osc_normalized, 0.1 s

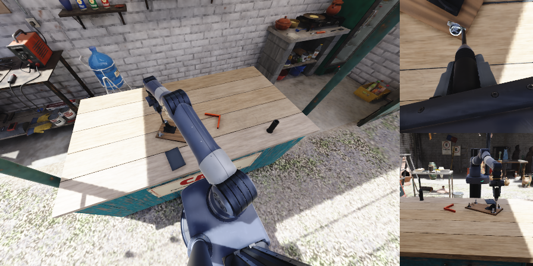R 743 200 930, 15 4 -99, -26 97 0, 32. Base. Camera 10 132 1604, 54 -18 -82, -31 -95 0

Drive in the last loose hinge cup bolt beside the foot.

[0.001, 0.000, -0.009, 0.000, 0.000, 0.000, 1.00, 0.000, 0.000, 0.000]
